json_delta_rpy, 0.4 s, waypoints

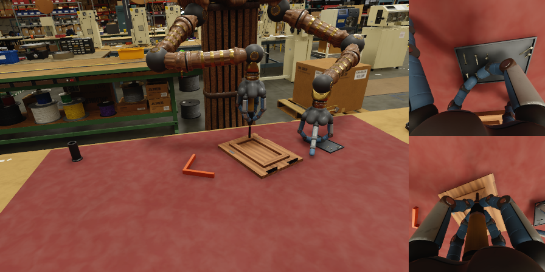R 556 -79 139, -3 -1 -100, 71 70 -3, 24, tips 0 -22 178, 24 -3 178, 4 22 178, -20 3 178. L 633 215 3, 0 0 -100, 56 83 0, 8, tips 0 14 163, 146 0 157, 0 -14 163, -143 0 160. Base. Camera 1594 -454 589, -89 13 -44, 17 98 -5

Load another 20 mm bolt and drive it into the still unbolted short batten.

{"right": {"position": {"x": -0.3, "y": -0.4, "z": -6.6}, "rotation": {"roll": -0.1, "pitch": 0.0, "yaw": -0.1}, "grip": 0.05, "thumb": {"thumb_x": 1.0, "thumb_y": 27.0, "thumb_z": -17.0}, "index": {"index_x": -37.9, "index_y": 6.5, "index_z": -26.0}, "middle": {"middle_x": -6.3, "middle_y": -36.0, "middle_z": -25.0}, "ring": {"ring_x": 36.3, "ring_y": -6.5, "ring_z": -26.1}}, "left": {"position": {"x": 0.2, "y": -0.1, "z": -1.1}, "grip": 0.00, "thumb": {"thumb_x": 0.0, "thumb_y": -5.0, "thumb_z": 0.0}, "middle": {"middle_x": 0.0, "middle_y": 5.0, "middle_z": 0.0}, "ring": {"ring_x": -3.0, "ring_y": 0.0, "ring_z": -3.0}}, "base": {"forward": -0.1, "left": 0.0, "turn_left": 0.0}}
